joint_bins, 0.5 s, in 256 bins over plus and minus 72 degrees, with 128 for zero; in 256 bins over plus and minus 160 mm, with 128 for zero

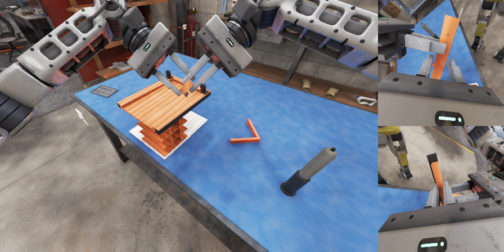R joints 93 32 -79 86 -42 77 67, 419 -2 1118, -35 71 -61, 36 71 61, 12. L joints 79 27 -58 79 -58 89 -110, 447 13 1102, -35 -72 -60, -36 70 -62, 38. Torso joints 409. Base. Head 0 45. Camera 121 0 1284, 71 0 -71, 0 -100 0

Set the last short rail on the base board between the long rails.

128 128 128 128 128 128 128 0 127 128 128 129 128 127 128 1 128 128 128 128 128 128
